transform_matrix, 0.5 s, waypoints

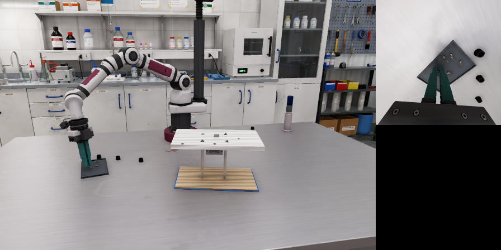R 302 -402 26, 9 11 -99, -75 66 0, 6. Camera 1274 -168 449, -95 15 -28, 16 99 -1
matrix: -0.651 -0.754 0.092 0.302 -0.746 0.657 0.105 -0.402 -0.140 0.000 -0.990 0.026; gripper: 0.006

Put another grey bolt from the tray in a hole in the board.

matrix: -0.811 -0.576 0.096 0.318 -0.547 0.807 0.221 -0.364 -0.205 0.127 -0.971 0.126; gripper: 0.000
